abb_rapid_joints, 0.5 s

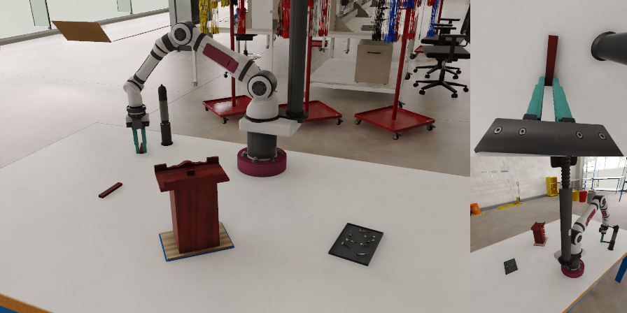R joints 84 53 85 -13 48 -127, 51 -463 13, 0 0 -100, -51 86 0, 15. Camera 1274 463 649, -83 -37 -41, -40 92 -2
MoveAbsJ [83.6,53.2,85.4,-13.0,48.3,-126.8], vmax, fine, tool0;
g_MoveTo 15.4;

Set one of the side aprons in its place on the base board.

MoveAbsJ [83.6,52.2,85.3,-13.3,49.6,-127.1], vmax, fine, tool0;
g_MoveTo 0.0;
